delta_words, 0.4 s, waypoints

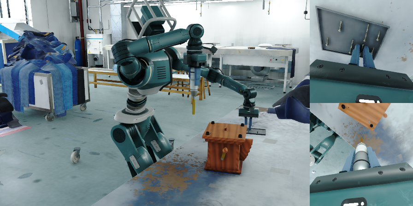R 162 241 1341, 0 100 0, 43 0 -90, 31. L 539 608 1822, 0 100 0, -95 0 32, 11. Base. Camera 623, 0 24 97, 100 2 0

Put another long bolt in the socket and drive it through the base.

R up 1 tipaway 0 close 31 L left 1 down 2 close 3 B500500500
